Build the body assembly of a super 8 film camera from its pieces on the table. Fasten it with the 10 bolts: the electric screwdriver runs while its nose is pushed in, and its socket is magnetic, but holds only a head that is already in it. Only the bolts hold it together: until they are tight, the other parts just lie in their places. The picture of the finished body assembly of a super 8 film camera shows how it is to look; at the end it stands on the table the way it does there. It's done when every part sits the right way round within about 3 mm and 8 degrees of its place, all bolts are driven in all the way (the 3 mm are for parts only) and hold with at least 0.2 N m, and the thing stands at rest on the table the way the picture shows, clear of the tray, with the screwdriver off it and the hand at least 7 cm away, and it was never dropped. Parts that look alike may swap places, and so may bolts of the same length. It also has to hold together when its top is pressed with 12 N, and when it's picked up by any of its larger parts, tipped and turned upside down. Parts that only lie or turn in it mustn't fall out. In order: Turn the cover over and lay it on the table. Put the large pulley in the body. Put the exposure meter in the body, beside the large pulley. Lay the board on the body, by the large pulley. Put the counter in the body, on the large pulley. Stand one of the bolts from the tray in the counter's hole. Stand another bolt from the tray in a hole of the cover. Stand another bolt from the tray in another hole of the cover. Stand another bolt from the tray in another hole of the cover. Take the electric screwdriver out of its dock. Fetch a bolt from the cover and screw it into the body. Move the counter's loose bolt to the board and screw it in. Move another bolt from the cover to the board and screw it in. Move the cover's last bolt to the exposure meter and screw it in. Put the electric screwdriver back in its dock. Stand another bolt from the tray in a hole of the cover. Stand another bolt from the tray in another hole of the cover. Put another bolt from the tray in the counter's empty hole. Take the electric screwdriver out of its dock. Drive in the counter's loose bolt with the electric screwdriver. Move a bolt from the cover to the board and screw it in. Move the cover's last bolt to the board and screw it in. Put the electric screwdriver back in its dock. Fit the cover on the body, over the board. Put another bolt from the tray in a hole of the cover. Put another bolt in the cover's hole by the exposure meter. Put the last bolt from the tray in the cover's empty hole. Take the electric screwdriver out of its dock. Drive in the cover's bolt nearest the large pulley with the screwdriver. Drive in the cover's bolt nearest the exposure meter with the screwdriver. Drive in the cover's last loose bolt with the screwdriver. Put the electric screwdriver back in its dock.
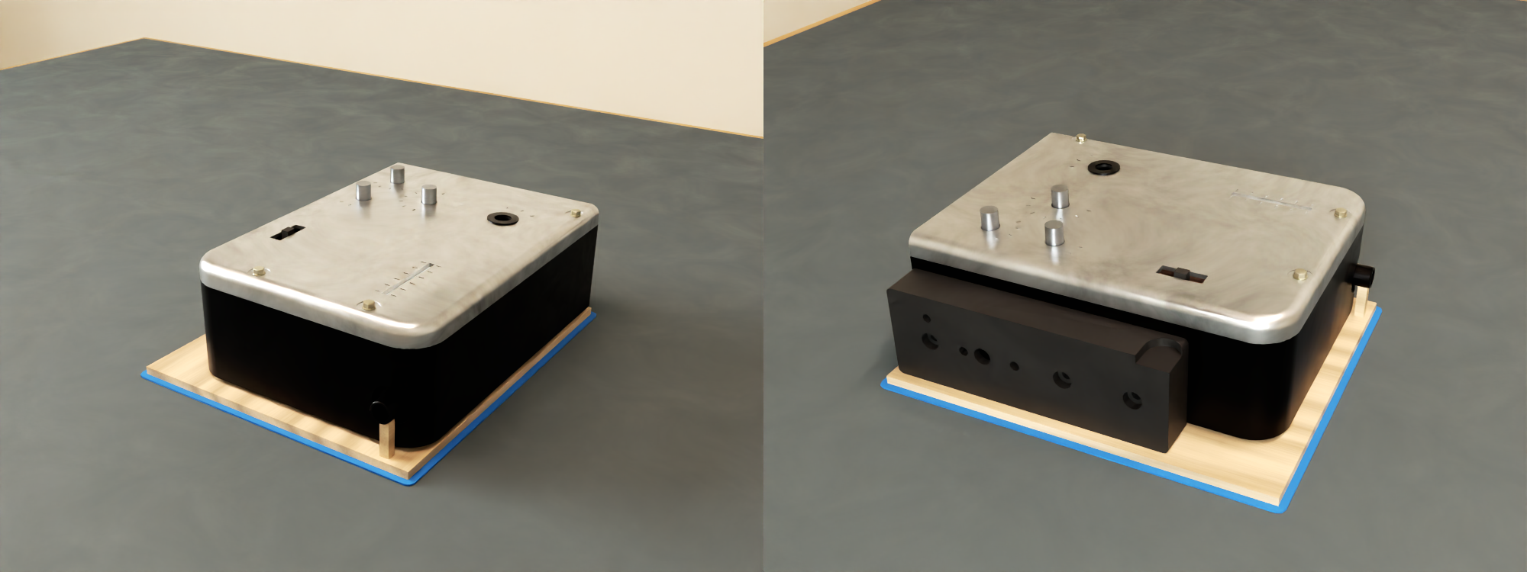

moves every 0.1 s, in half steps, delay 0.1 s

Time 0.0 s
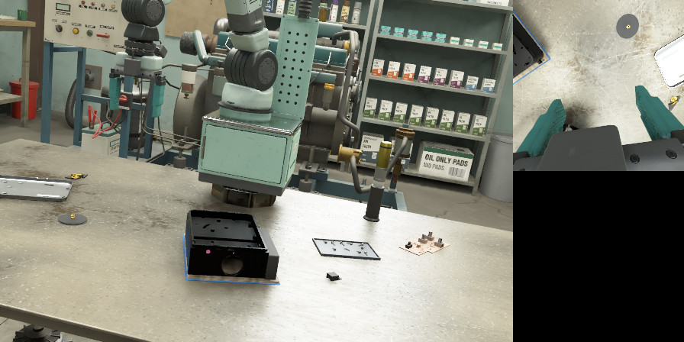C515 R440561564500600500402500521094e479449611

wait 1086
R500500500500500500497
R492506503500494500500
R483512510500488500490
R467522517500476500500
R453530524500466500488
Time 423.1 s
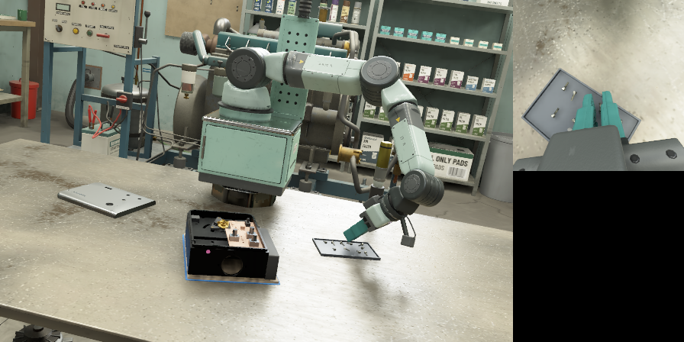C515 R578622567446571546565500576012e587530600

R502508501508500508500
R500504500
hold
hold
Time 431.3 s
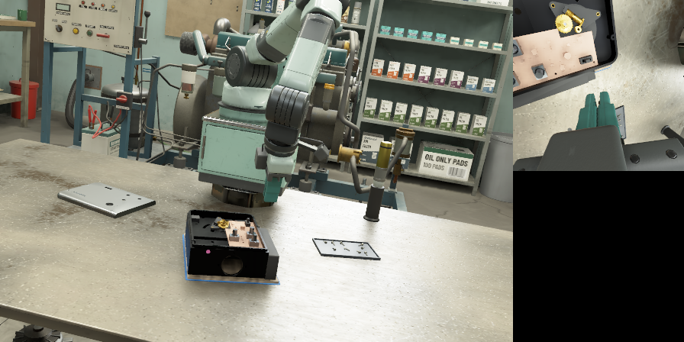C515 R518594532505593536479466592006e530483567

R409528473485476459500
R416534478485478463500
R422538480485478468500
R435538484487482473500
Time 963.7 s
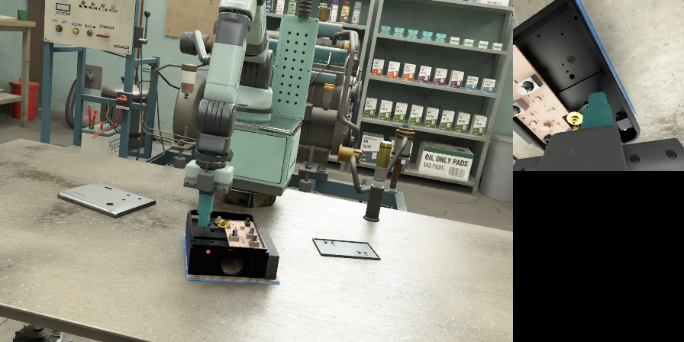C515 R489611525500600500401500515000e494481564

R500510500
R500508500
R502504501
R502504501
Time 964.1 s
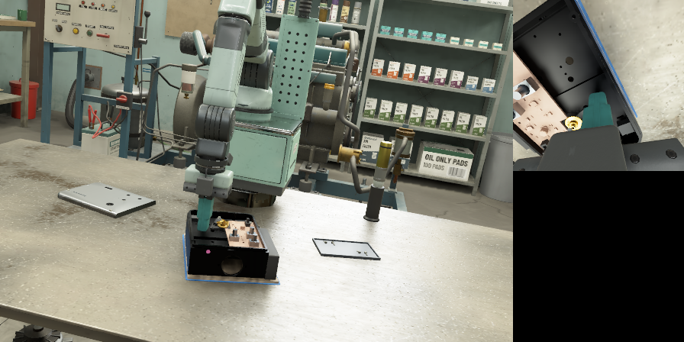C515 R489613525500600500401500515000e494482563

R504502502
hold
hold
R503500499
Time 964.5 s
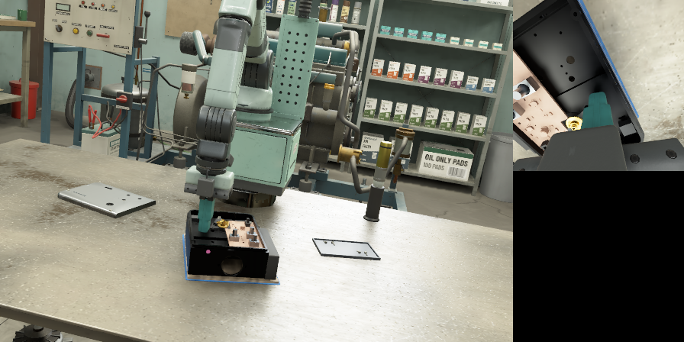C515 R489613525500600500401500515000e494482563

hold
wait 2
R502498501
hold
hold
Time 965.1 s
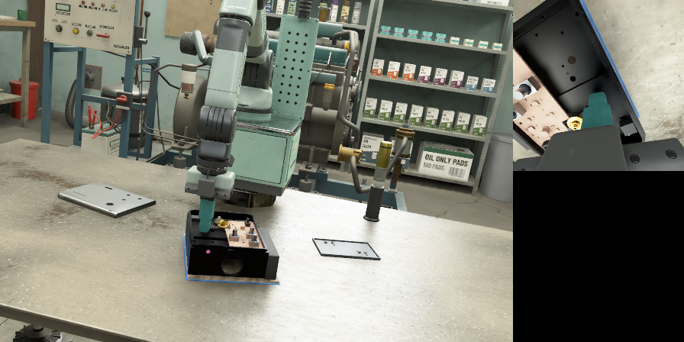C515 R490613525500600500401500515000e494482563

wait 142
R502500501
hold
R503500499
hold
R504500500
hold
hold
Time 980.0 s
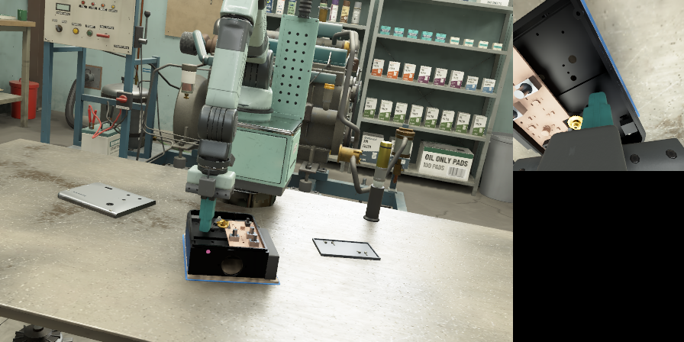C515 R490613525500600500401500515000e495482563

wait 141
R505502498
hold
R507502499500500500500
hold
R508502497
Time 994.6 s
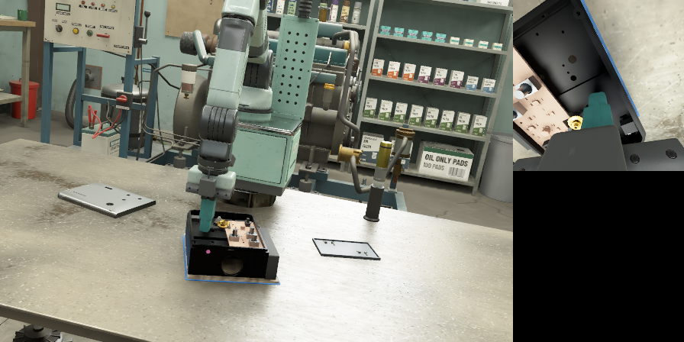C515 R490613525499600500401499515000e496482563

hold
hold
hold
hold
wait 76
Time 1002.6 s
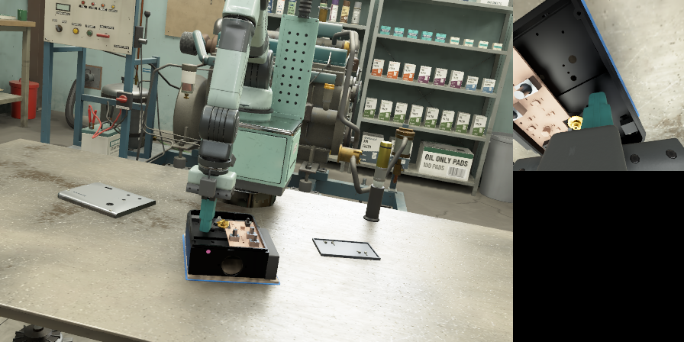C515 R490613525498600500401498515000e496482563

hold
hold
hold
hold
hold
hold
hold
hold
hold
hold
hold
hold
hold
hold
hold
hold
hold
hold
hold
hold
hold
hold
hold
hold
hold
hold
hold
hold
hold
hold
hold
hold
hold
hold
hold
hold
hold
hold
hold
hold
hold
hold
hold
hold
hold
hold
hold
hold
hold
hold
hold
hold
hold
hold
hold
hold
hold
hold
hold
hold
hold
hold
hold
hold
R510502498
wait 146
R510500498
hold
hold
R512500496
hold
hold
hold
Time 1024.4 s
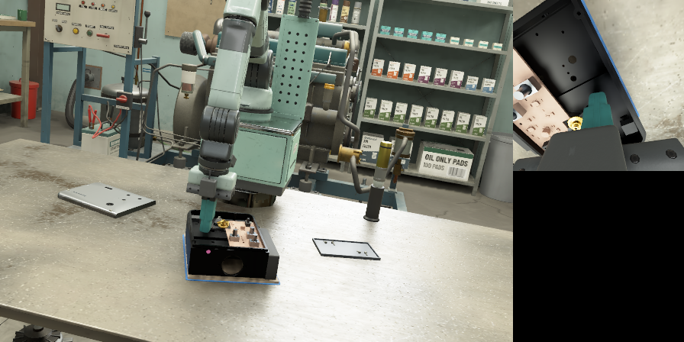C515 R490613525498600500401498515000e497482563

hold
hold
hold
hold
hold
hold
hold
hold
hold
hold
hold
hold
hold
hold
hold
hold
hold
hold
hold
hold
hold
hold
hold
hold
hold
hold
hold
hold
hold
hold
hold
hold
hold
hold
hold
hold
hold
hold
hold
hold
hold
hold
hold
hold
hold
hold
hold
hold
hold
hold
hold
hold
hold
hold
hold
hold
hold
hold
hold
hold
hold
hold
hold
hold
hold
hold
hold
hold
hold
hold
hold
hold
hold
hold
hold
hold
hold
hold
hold
hold
hold
hold
hold
hold
hold
hold
hold
hold
hold
hold
hold
hold
hold
hold
hold
hold
hold
hold
hold
hold
hold
hold
hold
hold
hold
hold
hold
hold
R514500497
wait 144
R513500499
hold
hold
R516500498
hold
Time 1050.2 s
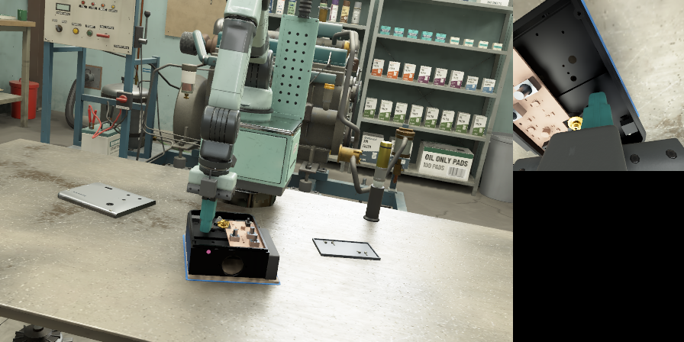C515 R490613525498600500401498515000e497482563

hold
hold
hold
hold
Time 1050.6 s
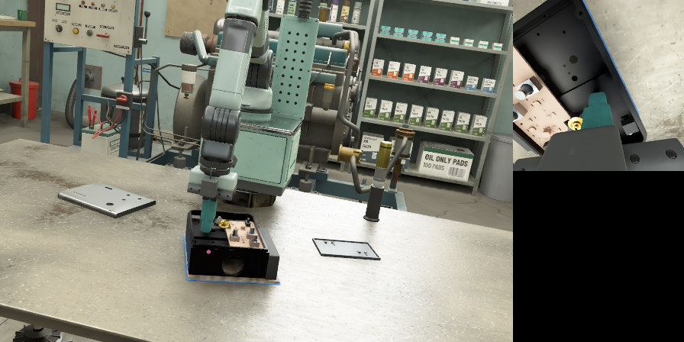C515 R490613525498600500401498515000e497482563

hold
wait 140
R512500498
R509500499
R504500500
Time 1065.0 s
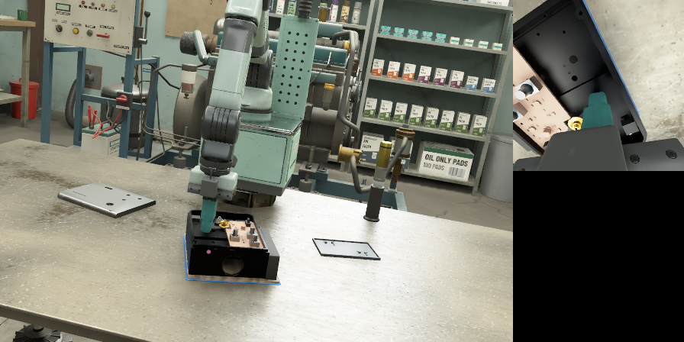C515 R490613525498600500401498515000e497482563

R500500500501500498500
R496498500
R493492501
R496482500
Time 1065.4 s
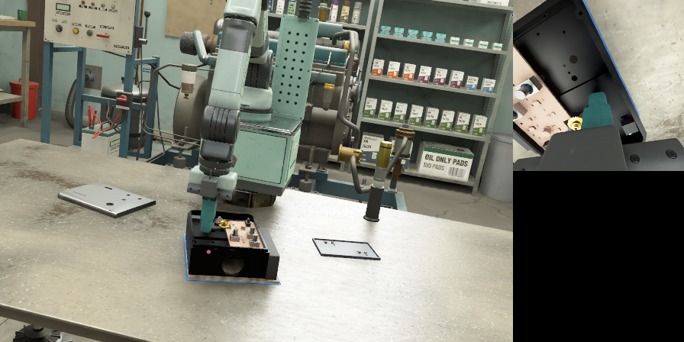C515 R490613525498600500401498515000e496482563

R498480499
R498482499
R500488500
hold
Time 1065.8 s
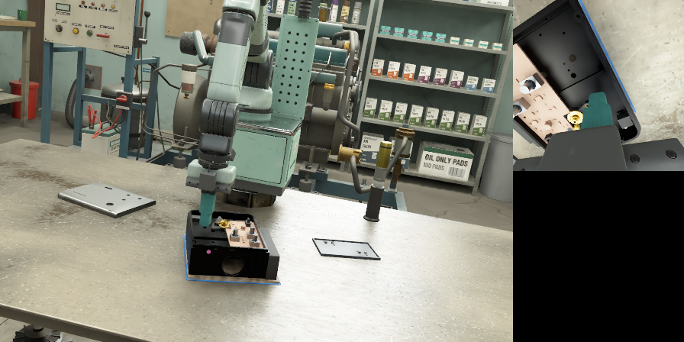C515 R489609525499600500401499515000e496479565

hold
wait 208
R500492500
R504484502
R517476505497498501500
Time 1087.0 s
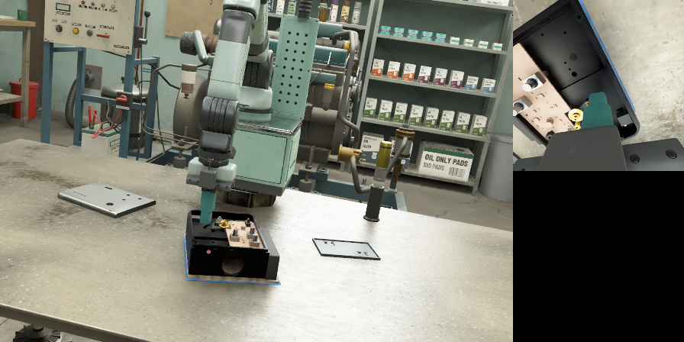C515 R490607525499600500401499515000e496478566

R533474509495496502514
R555470514493494501506
R575470523490492502508
R592476530488488502500
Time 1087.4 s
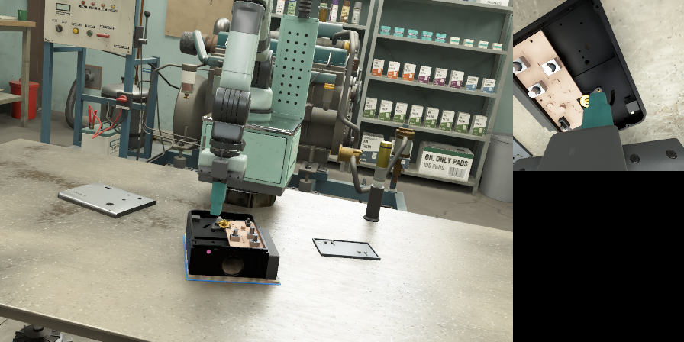C515 R501601528497600495401498511003e505471571

R596484534488488502506
R602488536488488502500
R600490535487488501500
R602496541487486501500
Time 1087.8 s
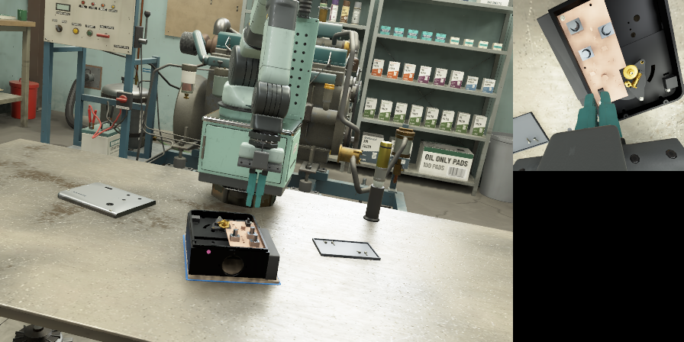C515 R519598535497599486400497503008e521465579

R603500545485486500504
R600504546486488498500
R599510548488488497500
R592524549488488497500
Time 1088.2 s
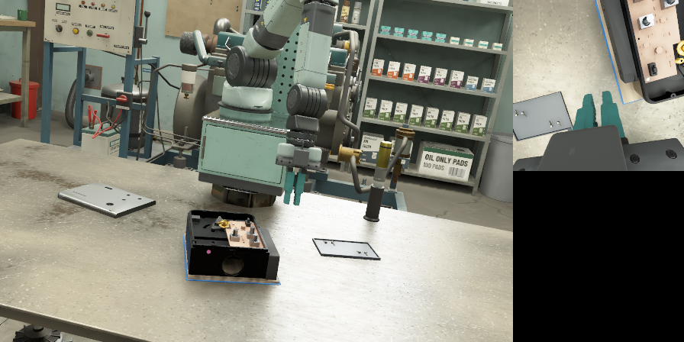C515 R541598545499597476400498494012e540465589

R581538549488488497500
R574554546488488497500
R567564541491490496500
R558564537493492497500
